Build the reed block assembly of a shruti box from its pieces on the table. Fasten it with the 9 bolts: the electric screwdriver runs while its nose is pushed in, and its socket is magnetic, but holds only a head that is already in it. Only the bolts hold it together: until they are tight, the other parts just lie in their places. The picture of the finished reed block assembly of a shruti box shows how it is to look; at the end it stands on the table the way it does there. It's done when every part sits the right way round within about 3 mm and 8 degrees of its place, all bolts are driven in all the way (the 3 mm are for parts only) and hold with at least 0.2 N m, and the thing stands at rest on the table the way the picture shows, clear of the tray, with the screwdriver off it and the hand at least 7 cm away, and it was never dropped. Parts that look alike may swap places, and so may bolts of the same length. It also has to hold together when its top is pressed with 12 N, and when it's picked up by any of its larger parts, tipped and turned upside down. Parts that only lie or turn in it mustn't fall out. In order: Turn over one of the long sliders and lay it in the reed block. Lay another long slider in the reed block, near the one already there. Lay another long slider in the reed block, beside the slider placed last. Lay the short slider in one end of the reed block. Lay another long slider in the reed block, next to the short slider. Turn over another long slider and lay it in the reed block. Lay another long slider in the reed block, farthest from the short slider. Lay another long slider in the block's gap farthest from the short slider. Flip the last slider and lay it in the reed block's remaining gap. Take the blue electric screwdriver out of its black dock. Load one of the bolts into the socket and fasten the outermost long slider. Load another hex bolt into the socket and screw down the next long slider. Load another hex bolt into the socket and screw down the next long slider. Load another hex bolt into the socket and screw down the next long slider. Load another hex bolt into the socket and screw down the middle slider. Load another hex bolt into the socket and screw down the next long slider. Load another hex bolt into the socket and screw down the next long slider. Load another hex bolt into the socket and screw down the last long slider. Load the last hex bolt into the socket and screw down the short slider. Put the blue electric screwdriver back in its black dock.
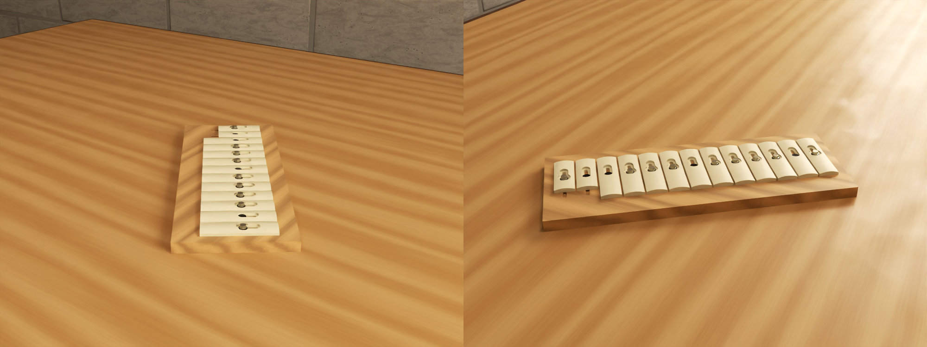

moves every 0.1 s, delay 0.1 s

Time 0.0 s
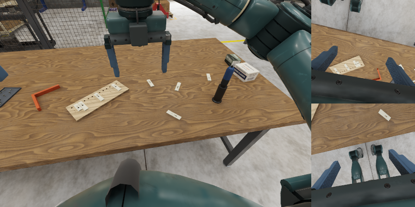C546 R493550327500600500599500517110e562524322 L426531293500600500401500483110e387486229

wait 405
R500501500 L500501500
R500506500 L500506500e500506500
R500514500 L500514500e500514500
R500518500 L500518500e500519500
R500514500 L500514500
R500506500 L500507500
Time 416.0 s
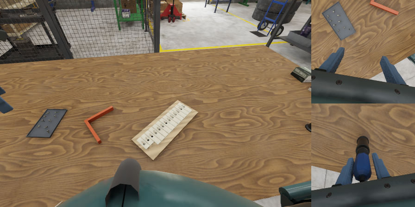C546 R667590331500600500575500566040e633537264 L403563313500600500573500432082e372518245

R500509500
R500506500
R500503500
hold
hold
hold
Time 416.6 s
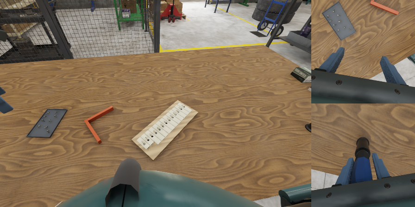C546 R667592332500600500575500566040e633537264 L403563313500600500573500432082e373518245

L500500500
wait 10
R500502500500500500460
hold
hold
hold
hold
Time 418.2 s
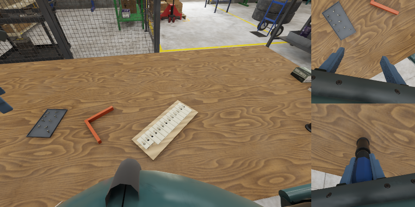C546 R667592332500600501575500566029e633537264 L403563313501600500573500432082e373518245

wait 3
R501500500
R500494500
R500484500
R500468501
R500456501
R500449501
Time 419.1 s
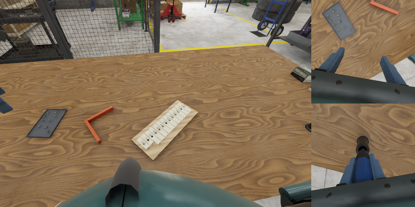C546 R667580332500600500575500566029e633536265 L403563313500600500573500432082e372518245

R500450500
R499457499
R499468499
R499482499
R500493500
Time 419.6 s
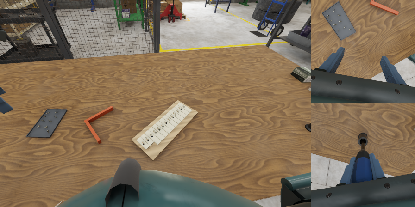C546 R667561331500600500575500566029e631533271 L403563313500600500573500432082e372518245

R500498500
hold
hold
hold
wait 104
R499499500 L500501500500500500460
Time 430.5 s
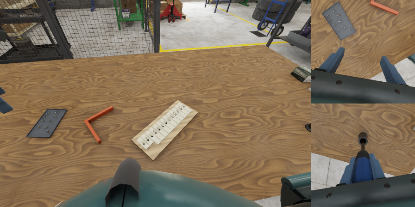C546 R667561331500600500575500566029e631533271 L403563313500600500573500432082e372518245

R492499499500493501500 L497510505500500500460
R483500498500485501500 L494521512500500500460
R472500497500476502500 L492529516500494500460
R464501496500470502500 L491532517500487500460
R460500495501467503500 L491531515501478500460
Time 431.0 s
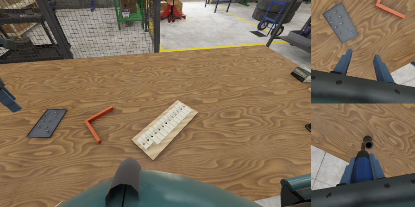C546 R656561330498600500551501586029e633535265 L400574319500600499579499439040e373521249

R460500496501466503500 L492527513501471500500
R460499496501466503500 L493525513500467500500e503502510
R460499497501466503500 L493524513500466500500
R460499497502466503500 L494522513501466500500
R459499496502466503500 L494522513501466500500
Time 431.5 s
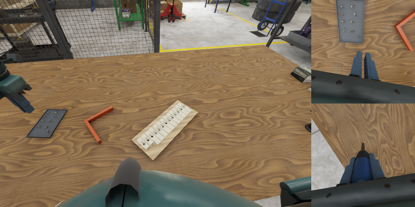C546 R635562328494600500491499600029e634536259 L396588326501600500600499493007e374523254

R459499496502466503500e500504498 L494522512500467500500
R459499496503465503500 L494523512500467500500e505504513
R459499497503466503500e500502501 L494523512500466500500
R460500497504466503500 L494521513500466501500
R460502496504466503500 L493523512500467501500
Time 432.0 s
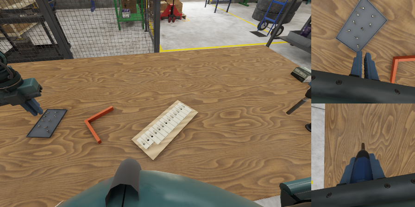C546 R611561325489599500429492570029e634536258 L393600333500600500582500558007e377526262

R460501496504466503500 L493522513501467500500e506504513
R460501496504467503500e499499506 L493523511501466500500
R459501496504466503500 L493522511500466500500
R460501496505467503500 L495517508500475500500
R460499496505467503500 L498508506501485500500
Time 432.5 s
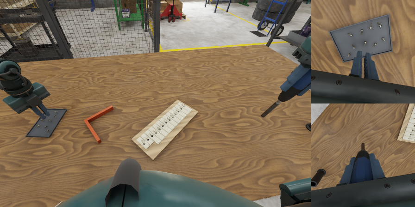C546 R590563323484599500402484515029e634536262 L389610339501600500540500592007e380530268

R460499495506467503500 L499504502500493500500
R460500497506467503500e496494514
R460501497506467503500
R459501498506467503500
R460501497507467503500e493495521
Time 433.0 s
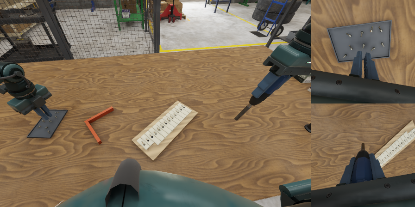C546 R568565321480598499413482454029e631535271 L389613339501600500537500593007e381532269

R461500497507467503500 Le500500499
R461501496507467503500e491494521
R461501497507467503500 Le499502499
R461499496508467503500e488489522
R460502494508468503500
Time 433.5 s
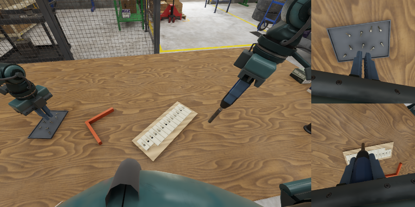C546 R550566319476597499452487413029e625533283 L389613339501600500537500593007e381532269

R460499495509468503500
R461500496509468503500
R461501496509468503500
R461501496509468503500e478497525
R461501496510468503500 Le501497500
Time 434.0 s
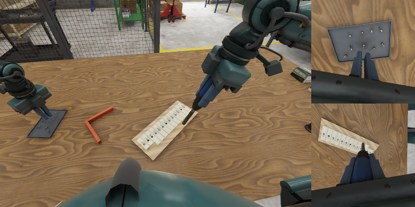C546 R527565317471596499516504401029e615529298 L389611339501600500537500593007e381531269

R461499497510468503500
R461498497510468504500
R461500496511468504500
R460500496511468503500
R459500494511468503500
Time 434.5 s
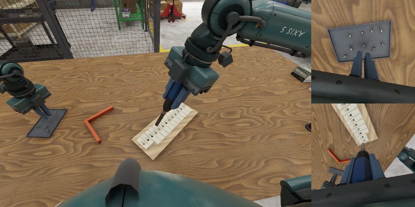C546 R507565315467594499563521425029e599529311 L389611339501600500537500593007e381530269

R459500495512469503500
R460499496512469503500
R460499496512468503500
R460501496512469503500
R460501496513469503500
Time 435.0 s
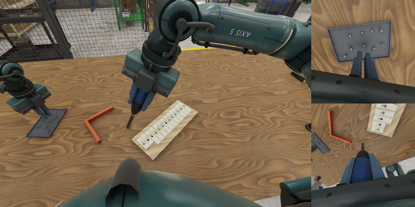C546 R485566313463593499591536478029e580530320 L389611339501600500537500593007e381530269

R461501495513469503500
R462500495513469503500
R462500496514470503500e467498504
R471500497511477503500
R483499499506486502500
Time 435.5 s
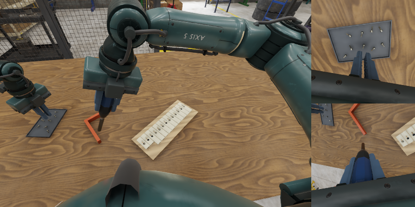C546 R466566310459591499585539535029e562530323 L389611339501600500537500593007e381530269

R494499500503494501500
R499499500501498501500
hold
hold
hold
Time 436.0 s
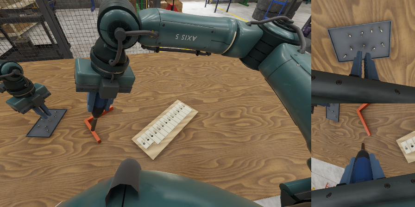C546 R464566310458591499582539541029e561530323 L389611339501600500537500593007e381530269

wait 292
L500501500
L500506500500499500500
L500511500
L500514500500499501500
L500515499500499501500
L500513500
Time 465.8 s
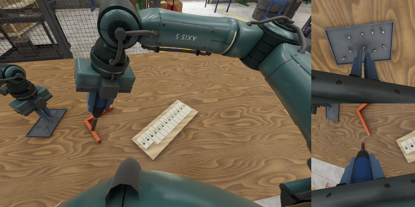C546 R464566310458591499582539541029e561530323 L389616339500600500535500594007e382533270

L500510500
L500507500
L500504500
hold
L500501500500500500493
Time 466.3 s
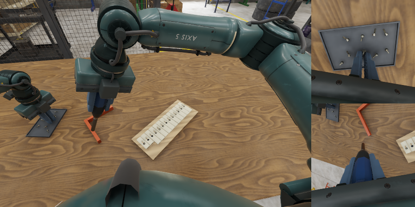C546 R464566310458591499582539541029e561530323 L389620339500600500535500594007e382534271

hold
hold
hold
hold
hold
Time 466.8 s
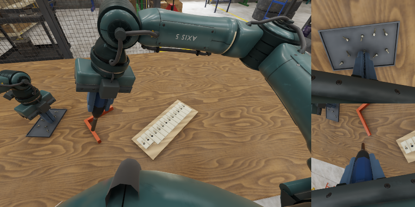C546 R464566310458591499582539541029e561530323 L389620339500600500535500594002e382534271

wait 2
L500500500
L500497500
L500493500
L500487499
L500484499
L500488499
L500494500
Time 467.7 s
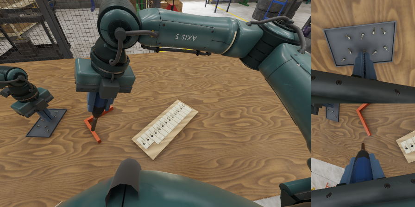C546 R464566310458591499582539541029e561530323 L389614339500600500535500594002e381532269

hold
hold
hold
L500500500
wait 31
L501498499
L504491498500503499500
L508486496501508497500
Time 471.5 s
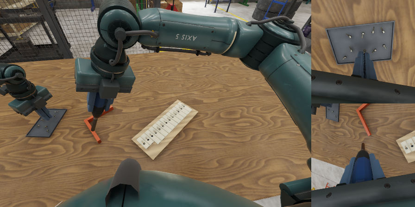C546 R464566310458591499582539541029e561530323 L390613339500600500536500593002e381531269

L515487492501517494500
L519492490501524491500
L521495490502527490500
L521496490503528490500e494501490
L521496489505528491500
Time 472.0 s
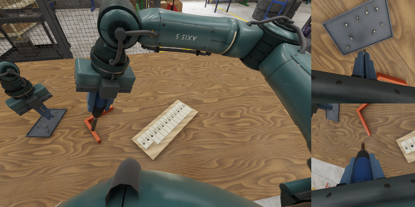C546 R464566310458591499582539541029e561530323 L398608334513599501567491574002e377531263

L521496490506527491500
L521497490506527491500
L521497490507527491500
L521497489508527490500
L521497489509526490500
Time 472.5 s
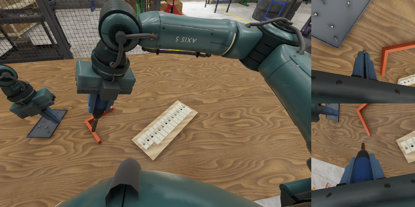C546 R464567310458591499582539541029e561531323 L411607328532595501592469525002e374534258

L521497489510526491500
L521498489511526491500
L521498489511525491500
L521498489512525491500
L521497488513524491500e497503492
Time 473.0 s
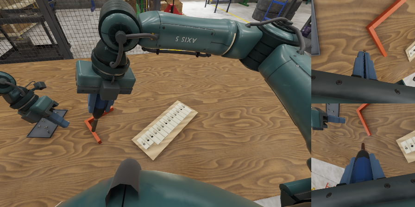C546 R464567310458591499582539541029e561531323 L421606323546589501587455479002e372538253

L521497488514524490500
L522497489515523490500
L522497490516523491500
L521497490517522491500
L521497489518522491500
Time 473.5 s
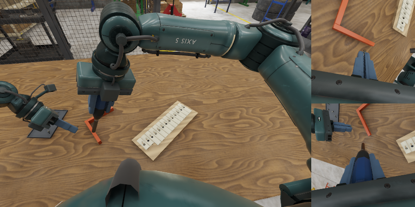C546 R464568310458591499582539541029e561531323 L432605317560580501560456434002e371542249

L521496489518521491500
L521495490519521491500
L521495489519520491500
L521494489520519490500
L520494489521519491500
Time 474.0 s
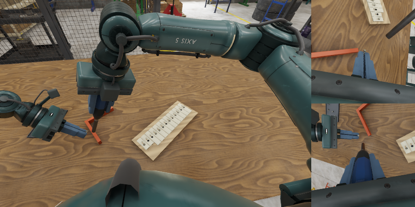C546 R464568310458591499582539541029e561531323 L443603312573568502523477405002e370545246

L518495490520517492500
L513496494514511494500
L507498497507505496500
L503499499503502499500
L501500500501501500500
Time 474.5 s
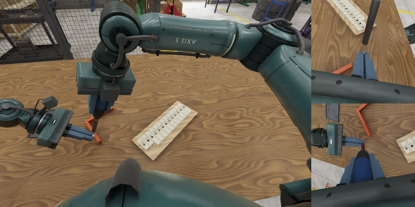C546 R464568310458591499582539541029e561531323 L450601308580559502502501400002e370548244

hold
hold
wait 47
L500499500
L500497501
L500494503
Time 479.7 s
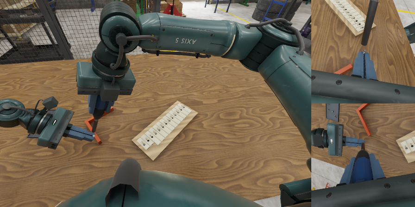C546 R464568310458591499582539541029e561531323 L450600309580559502501502400002e370548245

L500493503
L501493503
L501493502
L502495501
L502496499
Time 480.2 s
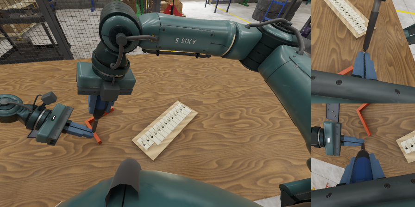C546 R464568310458591499582539541029e561531323 L451597310580559502501502400002e371547245

L502497498
L500497500
L499498502
L501499503
L503500502
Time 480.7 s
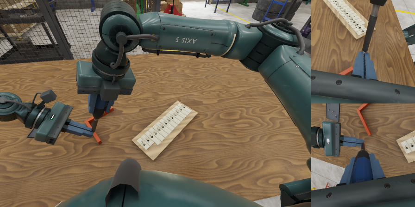C546 R464567310457590499582539541029e561531323 L451596310580560502501502400002e371547246

L502500499
L500499496
L499498498
L499498502
L501499502
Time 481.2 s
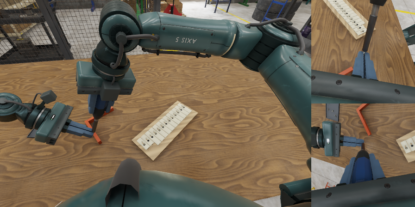C546 R464567310458591498582539541029e561531323 L451596310580560502501502400002e371547245

L504500501
L503498499
L501496499
L500495500
L502495500
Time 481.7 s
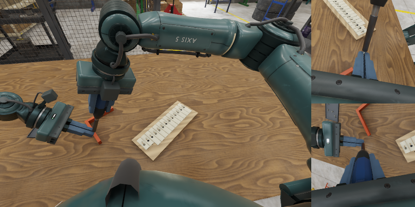C546 R465567310458591499583539541029e561531323 L452596310580560502501501400002e371547245

L503495500
L503495500
L503495500
R498502500500500500500 L502496500
R499502500 L500499500
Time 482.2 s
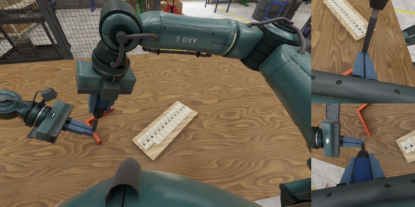C546 R465567310458591499583539541029e561531323 L452595310580560502501501400002e371546246

L499501500
L499502500
hold
hold
L500500500
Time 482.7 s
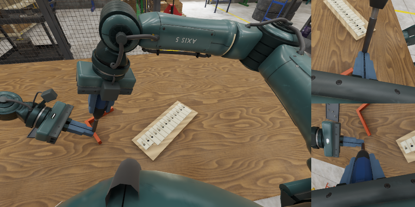C546 R464567310458591499582539541029e561531323 L452595310580560502501502400001e371547245

hold
hold
hold
hold
hold
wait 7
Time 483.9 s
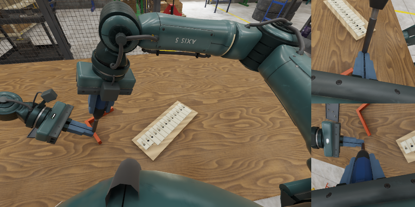C546 R464568310458591499583539541029e561531323 L452595310580559502501502400001e371547245

hold
hold
hold
hold
hold
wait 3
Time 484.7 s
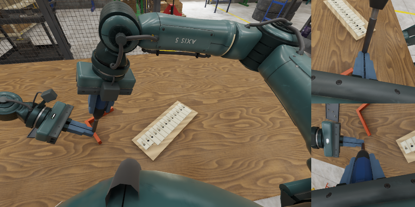C546 R464568310458591499583539541029e561531323 L452595310580559502501502400001e371547245

hold
hold
hold
hold
hold
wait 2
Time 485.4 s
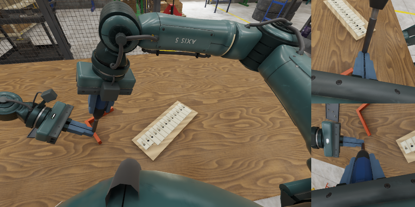C546 R464568310458591499583539541029e561531323 L452595310580559502501502400001e371547245

hold
hold
hold
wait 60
L500500500500500500514
L500500500500500500507
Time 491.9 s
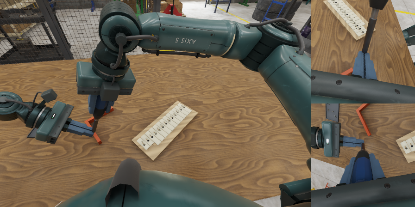C546 R464568310458591499583539541029e561531323 L452595310580559502501502400004e371547245

hold
hold
L498500499
R501496500 L492499499
R508496504500500499500 L483496502
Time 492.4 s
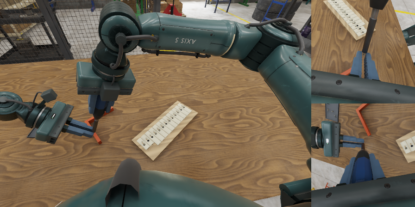C546 R464568310458591499583539541029e561531323 L451595310580559502501502400008e370547245

R525501516500500496500 L471491510
R539507527500500494500 L465488516497498501500
R545510532500500492500 L466492515488491505500
R546510532500500491500 L471498513479483509500
R545508532500500492500 L473502512476479511500
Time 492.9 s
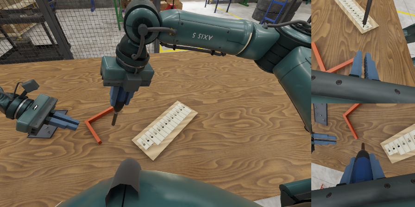C546 R481570322467594499586531541029e574532321 L435592315577563502510490401008e370544244

R546507533500500492500 L474503511476478511500e501489508
R547506533500500492500 L475502511477476511500
R546506533501500492500 L476501512478475511500
R546507533501500491500e519497493 L475501512479475511500
R545509532500500491500 L474502513480474511500e503492510
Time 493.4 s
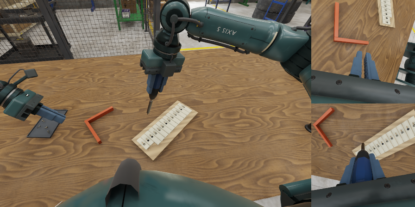C546 R505574339481598499589518541029e587533317 L422592322563578502554458427008e371538249

R544509532500500492500e514498494 L474502513481473511500
R544511531500500492500 L474504512482472511500e503497509
R543511531501500492500 L474503512484471511500
R539514527501501492500 L473507510485471511500
R526508520501500495500 L473506512486470511500
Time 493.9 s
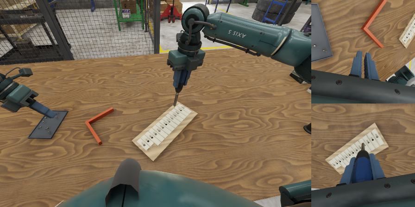C546 R529581356496600499591504541029e593535315 L408595328546589501587455480008e373537254

R514505510500500497500 L474509512487470511500
R505502504 L475512511488469512500
R501500502 L476514510490469512500
L478516509491469511500
L479518509492468511500e506497512
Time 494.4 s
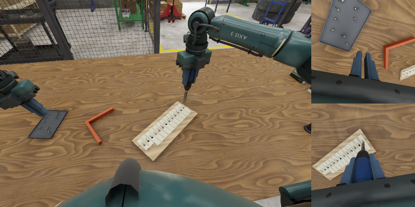C546 R534584360500600499591500541029e593535314 L395601334526597501589476539008e375536260

L480519509494467511500
L480520508496467512500
L480521508497468512500
L482518507498470510500
L488512505499479507500
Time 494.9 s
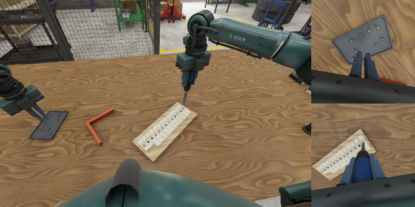C546 R534585360500600499591500541029e593536314 L384613338505600501554496584008e379538266

L494506502500489504500
L498502501500496502500
hold
hold
hold
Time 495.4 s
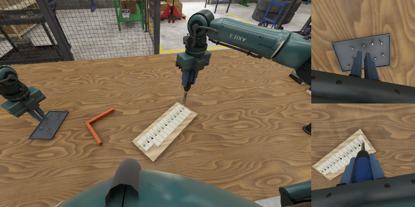C546 R534585360500600499591500541029e593536314 L381616339500600500540500592008e379538267

hold
hold
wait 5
R500498500 L500499499
hold
Re499506500 L500499500e499507498
